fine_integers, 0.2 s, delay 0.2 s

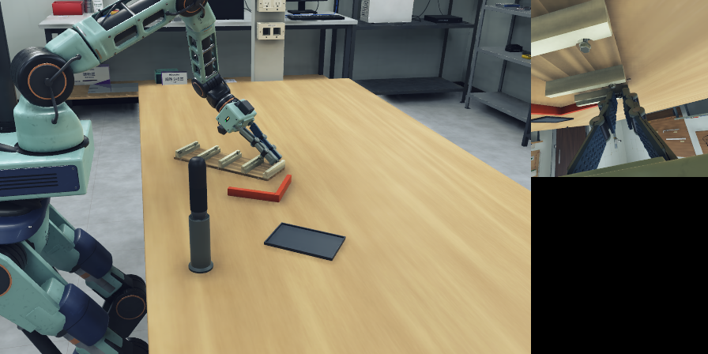R 563 187 798, 56 -55 -62, 67 74 -6, 12. Base. Camera 230 -1149 1330, 21 89 -40, 97 -22 2
56339,18710,79835,7893,21367,-4550,1218,0,0,0

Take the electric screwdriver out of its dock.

55404,14349,84121,9076,21545,-4761,5218,-1,16,0
